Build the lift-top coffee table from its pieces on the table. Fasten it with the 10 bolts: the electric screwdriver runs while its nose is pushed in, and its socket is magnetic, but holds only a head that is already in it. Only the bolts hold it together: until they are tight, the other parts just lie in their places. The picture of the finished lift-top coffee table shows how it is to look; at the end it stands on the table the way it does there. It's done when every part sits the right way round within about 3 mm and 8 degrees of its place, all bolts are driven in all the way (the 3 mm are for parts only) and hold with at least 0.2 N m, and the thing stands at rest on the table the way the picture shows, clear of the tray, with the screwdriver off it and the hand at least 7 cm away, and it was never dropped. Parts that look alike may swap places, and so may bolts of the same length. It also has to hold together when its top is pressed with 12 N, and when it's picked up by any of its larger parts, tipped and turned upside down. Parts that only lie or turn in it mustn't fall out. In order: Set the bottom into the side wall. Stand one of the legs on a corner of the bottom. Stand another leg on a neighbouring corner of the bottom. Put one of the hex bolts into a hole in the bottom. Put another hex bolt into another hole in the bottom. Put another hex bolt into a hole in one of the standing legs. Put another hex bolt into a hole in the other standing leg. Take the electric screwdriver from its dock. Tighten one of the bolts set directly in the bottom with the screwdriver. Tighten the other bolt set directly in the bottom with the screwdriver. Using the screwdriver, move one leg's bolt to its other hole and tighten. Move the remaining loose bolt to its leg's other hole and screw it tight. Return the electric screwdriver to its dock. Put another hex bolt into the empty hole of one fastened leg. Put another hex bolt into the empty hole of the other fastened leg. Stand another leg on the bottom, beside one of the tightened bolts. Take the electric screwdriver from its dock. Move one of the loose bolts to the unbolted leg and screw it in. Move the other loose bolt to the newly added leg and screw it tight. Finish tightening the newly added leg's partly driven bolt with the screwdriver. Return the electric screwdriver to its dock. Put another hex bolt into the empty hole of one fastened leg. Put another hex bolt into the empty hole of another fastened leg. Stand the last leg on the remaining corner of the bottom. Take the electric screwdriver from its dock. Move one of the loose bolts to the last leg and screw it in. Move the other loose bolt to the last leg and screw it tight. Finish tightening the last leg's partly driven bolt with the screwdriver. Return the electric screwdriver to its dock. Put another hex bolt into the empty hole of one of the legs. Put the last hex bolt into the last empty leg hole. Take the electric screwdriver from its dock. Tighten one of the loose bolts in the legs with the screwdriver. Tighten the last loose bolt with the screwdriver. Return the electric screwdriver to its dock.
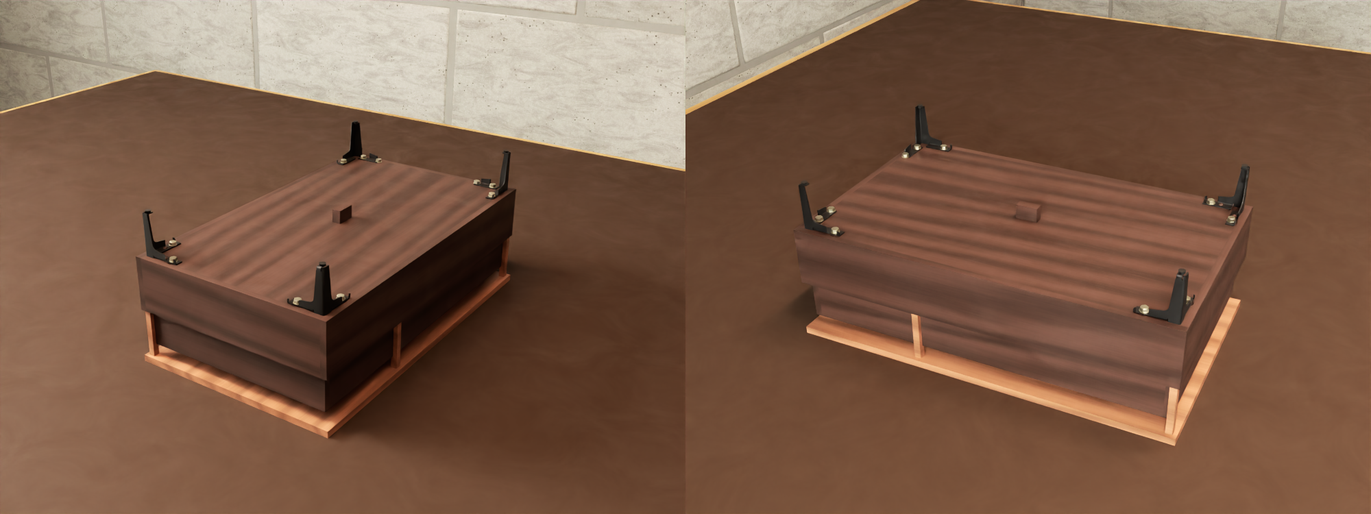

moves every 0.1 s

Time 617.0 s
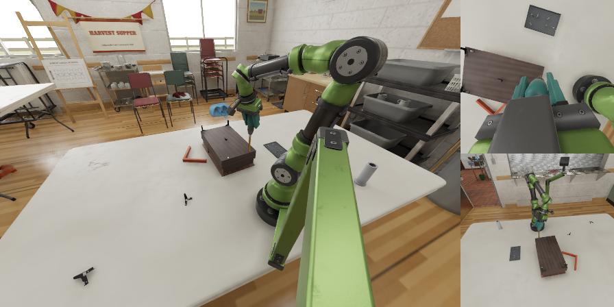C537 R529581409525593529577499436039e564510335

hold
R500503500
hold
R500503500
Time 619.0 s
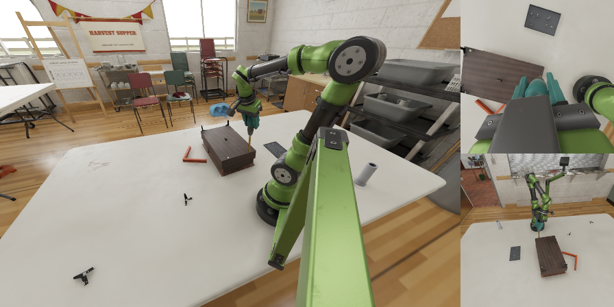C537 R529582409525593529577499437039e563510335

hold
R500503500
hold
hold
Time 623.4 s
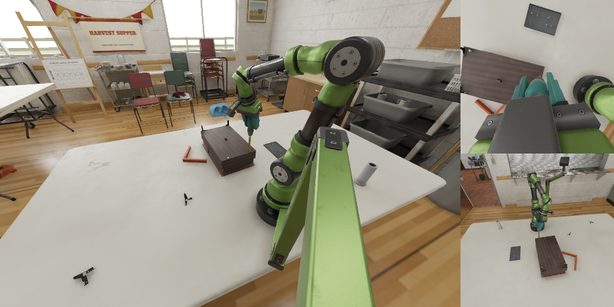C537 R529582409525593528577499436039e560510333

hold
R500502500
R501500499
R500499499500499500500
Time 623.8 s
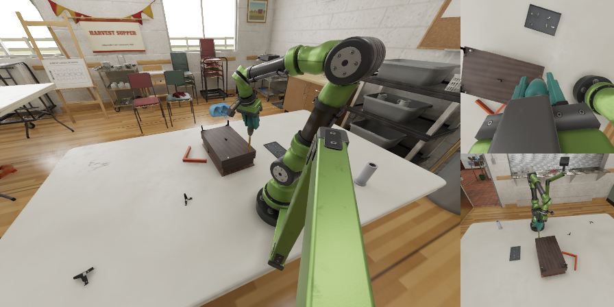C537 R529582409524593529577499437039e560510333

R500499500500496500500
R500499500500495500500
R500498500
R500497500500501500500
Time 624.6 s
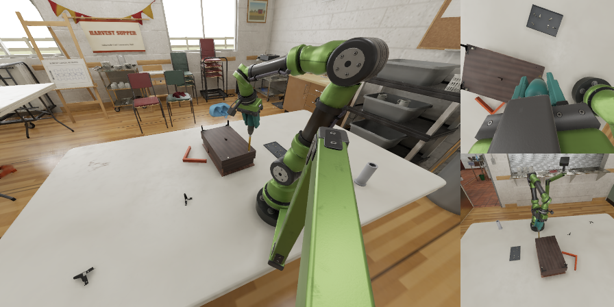C537 R529581409523593530580499439039e561511332

R499497500
R500497500
hold
R500499500
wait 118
R500498500
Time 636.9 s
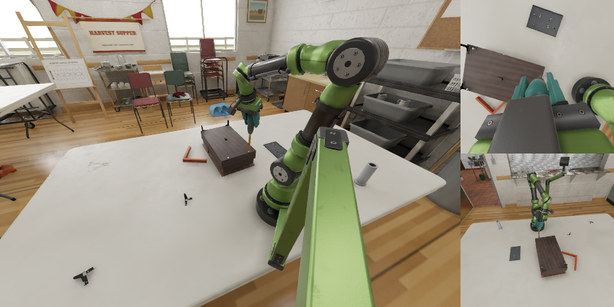C537 R529580409523593530580499439039e561511332

R500490500
R499480500
R497474509501500497500
R494474521503500493500
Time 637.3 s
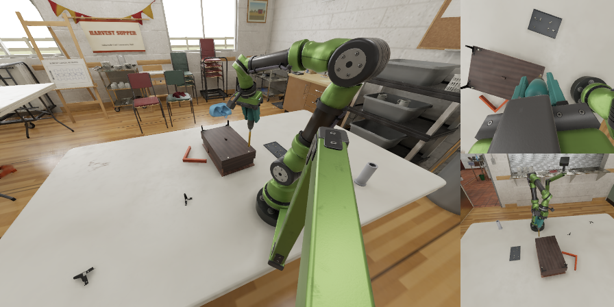C537 R528573411525592530580499439039e561510332

R489479533505500489500
R486484542505500488500
R485489547504500490500
R485493548504500493500
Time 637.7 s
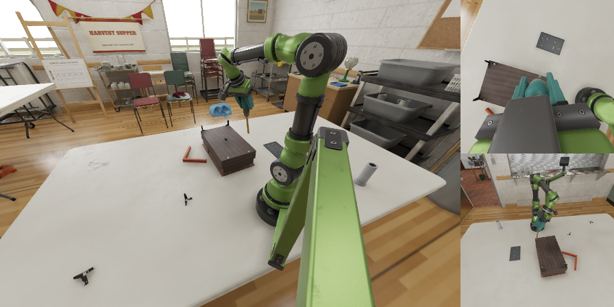C537 R523565428539585535578490439039e548509347

R484497550503502497500
R483500552502504501500
R483505551500506504500
R483508548499508507500
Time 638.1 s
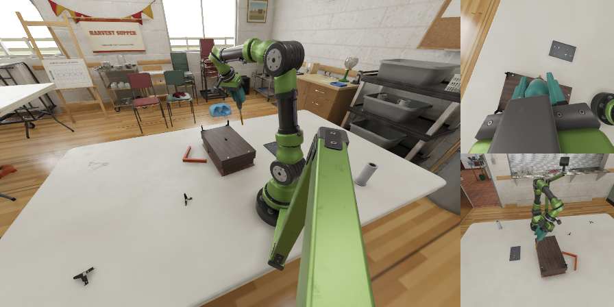C537 R516566449541584534574490434039e535513366

R484512544499511510500
R484514540498513511500
R486514533498512510500
R489513526498510508500
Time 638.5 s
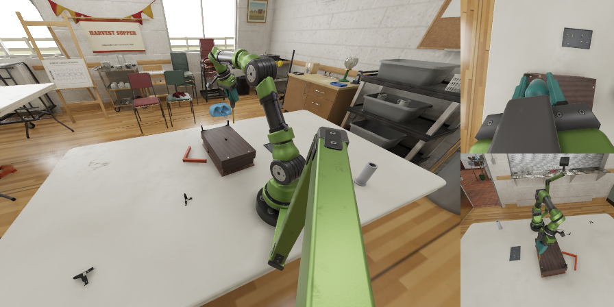C537 R510571465535590525564497423039e526525384

R494508515499506505500
R497503505
R499499501
hold
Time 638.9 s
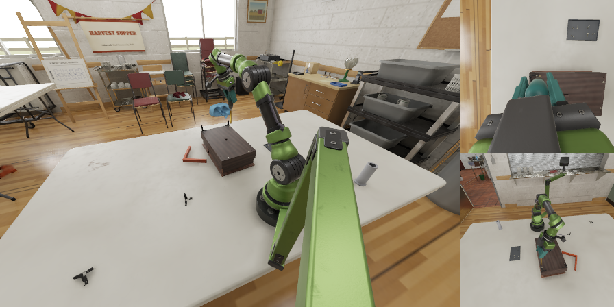C537 R507574470531592522558499419039e525529389

hold
hold
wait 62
R500500500500501500500
R499501502500504500500
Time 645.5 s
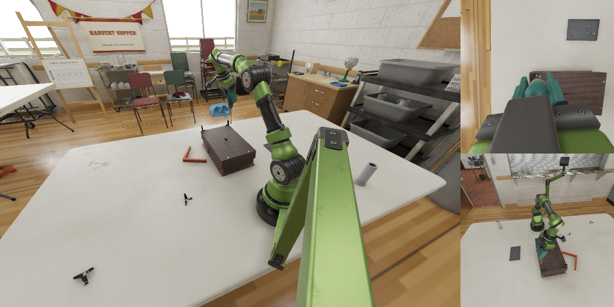C537 R507574470531592522558499419039e525529389

R498503504500507500500
R497505505500509500500
R497506505500510500500
R498508504500508500500
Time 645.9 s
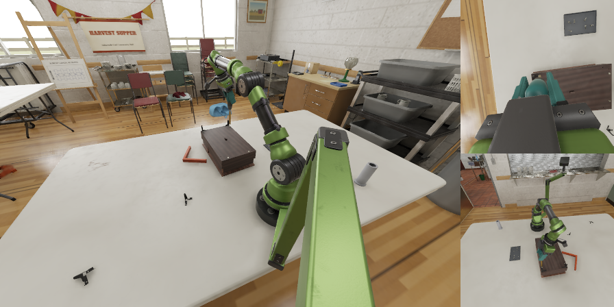C537 R507576472534592517547499412039e522534394

R498509503500504500500
R499505501500502500500
hold
R500499500
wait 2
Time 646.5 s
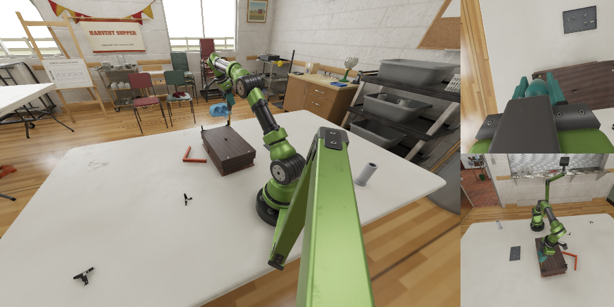C537 R506579473535592516543499410039e521536395

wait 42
R500500500
hold
R499500499
hold
hold
hold
hold
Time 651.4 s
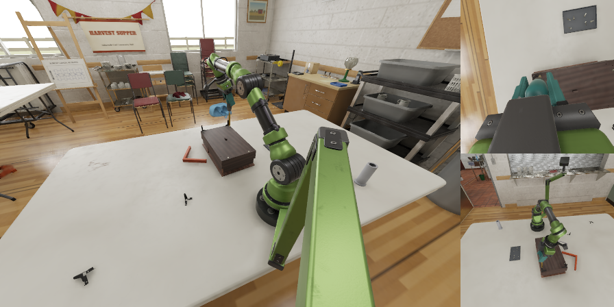C537 R506579473535592516543499410039e521536395

Re494501498
hold
hold
hold
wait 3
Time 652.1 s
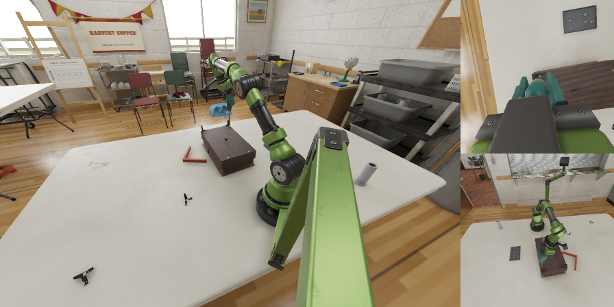C537 R506579473535592516543499410039e519537395

hold
hold
hold
hold
hold
hold
hold
hold
hold
hold
hold
hold
R500500501
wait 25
R500500500
R500501500
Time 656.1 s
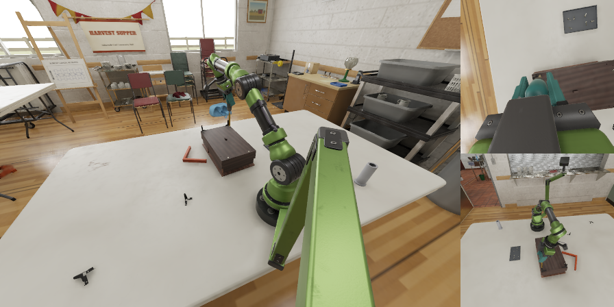C537 R506579473535592516543499410039e519537395

R500502500
hold
R500501500
R500502500
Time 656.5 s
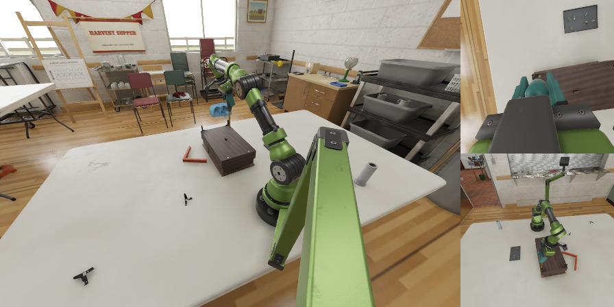C537 R506580473535592516543499410039e519537395

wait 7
R500500500
hold
hold
hold
hold
Re491502496
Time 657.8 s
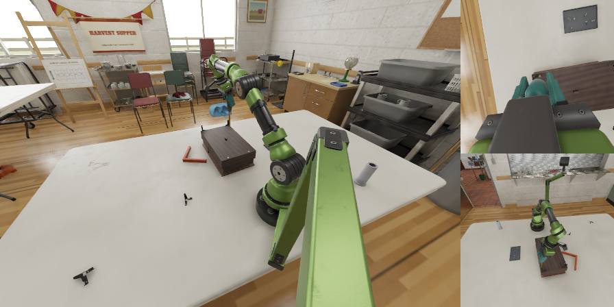C537 R506580473535592516543499410039e519537395

hold
hold
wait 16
R500499500
R500498500
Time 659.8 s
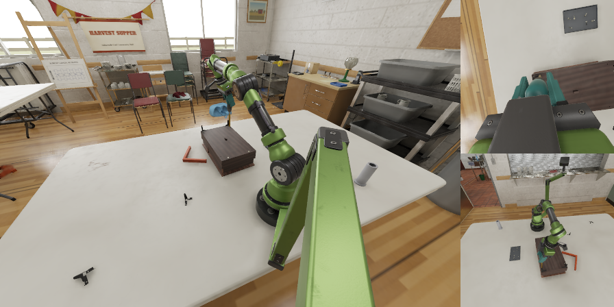C537 R506580473535592516543499410039e517537394

R500496500
R500495500
R501495500
R500494500
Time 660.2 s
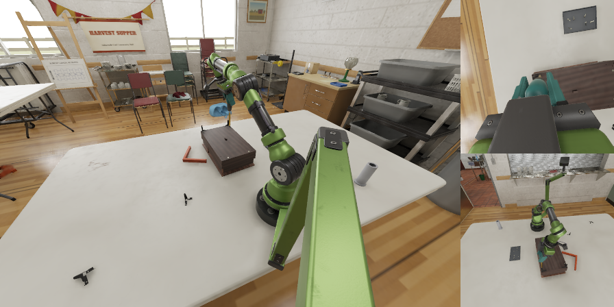C537 R506579473535592516543499410039e517537394

R500493500
R500493500
R500495500
R500497500
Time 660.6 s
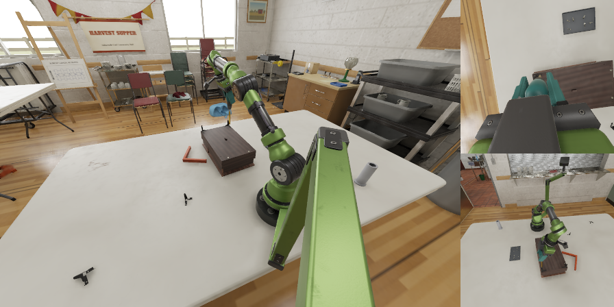C537 R506576473535592516543499410039e517538394

hold
hold
hold
hold
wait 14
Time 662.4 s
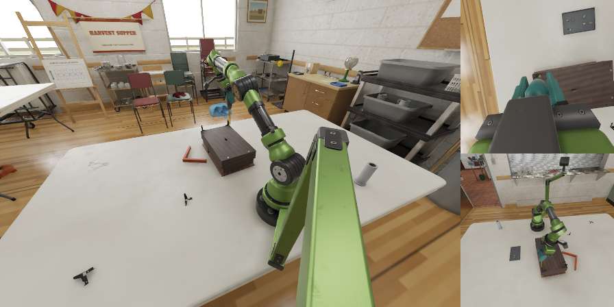C537 R506576473535592516543499410039e517538394

hold
hold
hold
hold
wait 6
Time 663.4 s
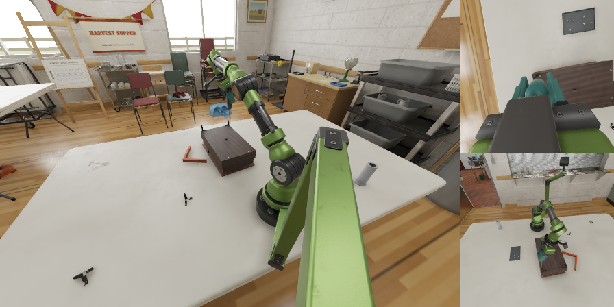C537 R506576473535592516543499410039e517538394

hold
hold
hold
hold
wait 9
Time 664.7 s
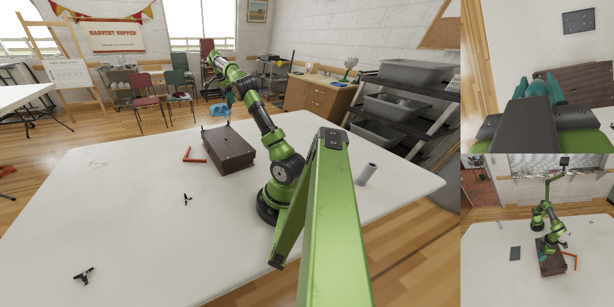C537 R506576473535592516543499410039e517538394

hold
hold
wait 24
R500495500
R500485500
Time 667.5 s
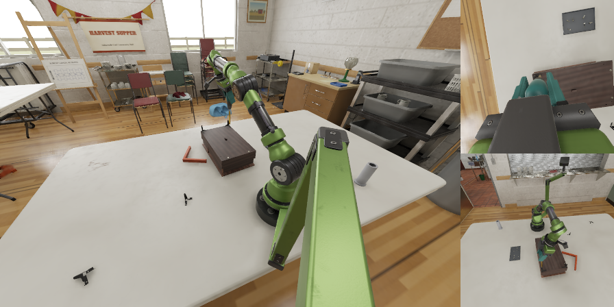C537 R506575473535592516543499410039e517538395

R501483500499497500500
R503492501496492500500
R500498502495486500500
R492495501497478501500
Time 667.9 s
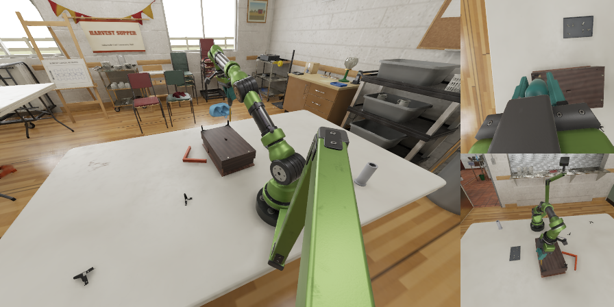C537 R507571474533593515553495416039e518540397

R485490500501475501500
R483491499505479501500
R486499498505486501500
R493511499
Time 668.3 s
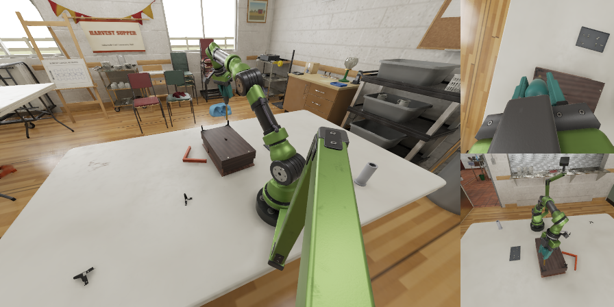C537 R500569473525593528576499435039e519531389

R498516500
R500509500500500500500
hold
hold
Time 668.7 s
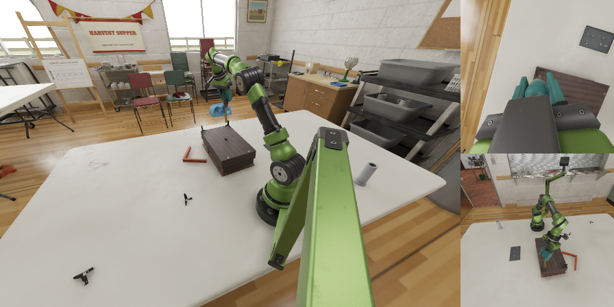C537 R500573473525592529577500436039e520530388

hold
hold
R500500500
hold
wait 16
